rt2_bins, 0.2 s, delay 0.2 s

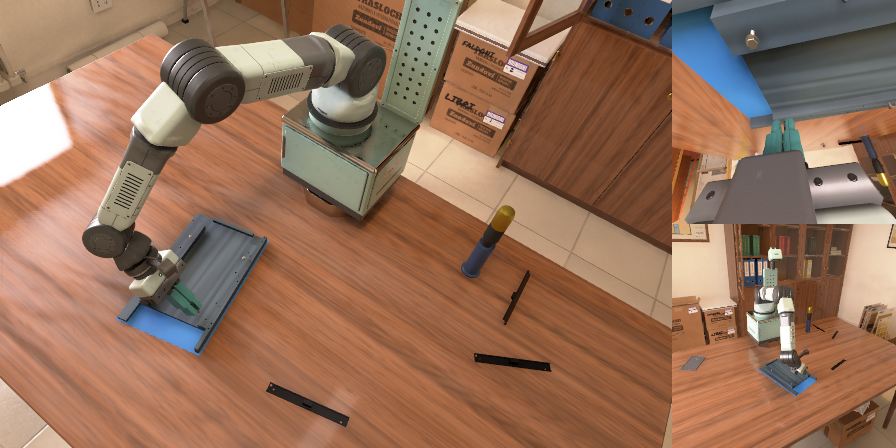R 506 -22 811, -16 62 -77, -97 -25 0, 6. Camera 781 397 1703, -56 -28 -78, -57 81 12

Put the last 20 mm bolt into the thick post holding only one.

0 127 133 126 128 128 128 246
